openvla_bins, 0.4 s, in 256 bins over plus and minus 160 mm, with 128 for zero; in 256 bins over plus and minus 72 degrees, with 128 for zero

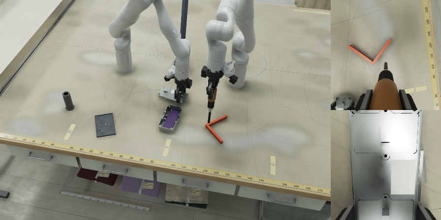R 86 -78 1878, 1 70 72, 40 -66 63, 74. L 204 -78 1497, 1 70 72, -39 66 -64, 36. Camera 1328, -1 -69 -72

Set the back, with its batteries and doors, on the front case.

128 121 120 128 129 129 180 128 128 128 128 128 128 1
